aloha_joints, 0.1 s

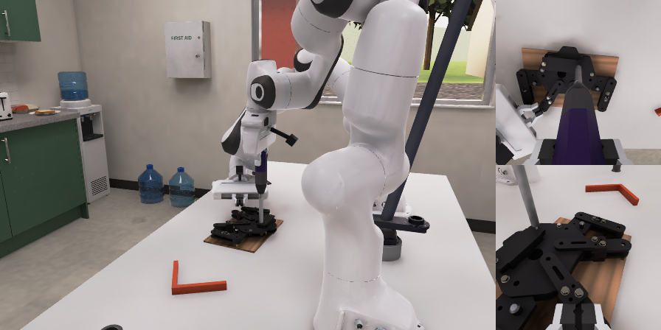R joints -37 50 50 129 46 44 35, 474 -92 64, -32 88 -36, 94 34 0, 5. L joints 29 -11 20 142 4 47 46, 362 18 256, 2 -1 -100, 0 100 -1, 34. Camera 18 1080 545, 33 -91 -26, -94 -34 -1
[0.498, -0.187, 0.351, 2.486, 0.072, 0.816, 0.794, 0.42, -0.642, 0.877, 0.865, 2.260, 0.807, 0.772, 0.602, 0.06]

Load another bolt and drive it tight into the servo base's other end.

[0.498, -0.189, 0.352, 2.482, 0.069, 0.825, 0.797, 0.30, -0.642, 0.876, 0.866, 2.260, 0.807, 0.772, 0.602, 0.09]
